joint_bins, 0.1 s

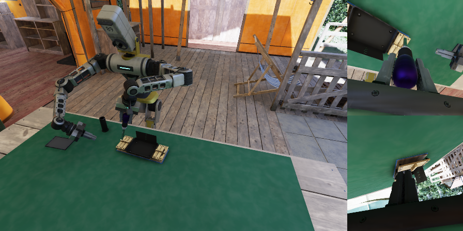R joints 70 29 -93 60 -42 69 88, 476 -57 85, -30 75 -59, -95 -29 12, 2. L joints 107 50 -101 97 -68 78 63, 465 183 273, 2 -28 -96, 30 -91 28, 35. Torso joints 413. Base. Camera 1111 638 852, -78 -23 -59, -30 95 2

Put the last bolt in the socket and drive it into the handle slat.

129 129 128 129 128 128 129 0 131 118 126 127 132 120 135 0 126 128 128 128
